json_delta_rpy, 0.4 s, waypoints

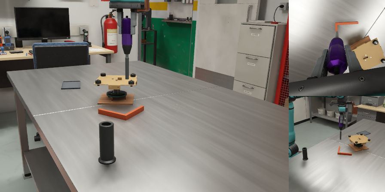R 657 106 326, 0 0 -100, -64 77 0, 34. Base. Camera 198 -794 398, 49 82 -29, 86 -51 2

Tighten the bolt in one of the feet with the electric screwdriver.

{"arm": {"position": {"x": 69.1, "y": 94.3, "z": -3.2}, "rotation": {"roll": 0.2, "pitch": -0.1, "yaw": 0.0}, "grip": 0.21}, "base": {"forward": -0.1, "left": -0.2, "turn_left": 0.0}}
